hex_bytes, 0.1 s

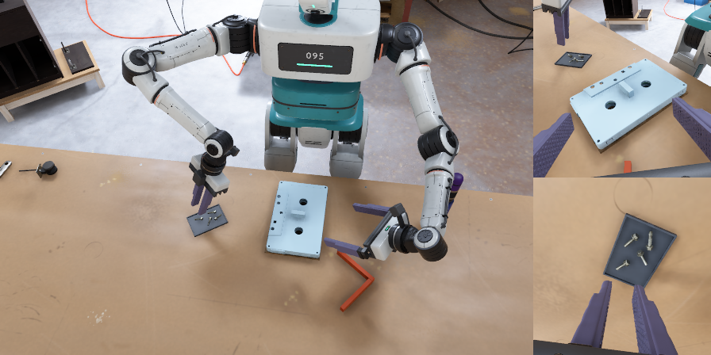R -268 1125 748, -36 92 -15, 61 11 -78, 28. L 153 1056 628, -65 53 54, 64 0 77, 128. Base. Camera 1210, -4 80 60, 100 5 0

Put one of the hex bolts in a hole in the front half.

7F880082B8607B38B7D2E800800800800800800004800800800
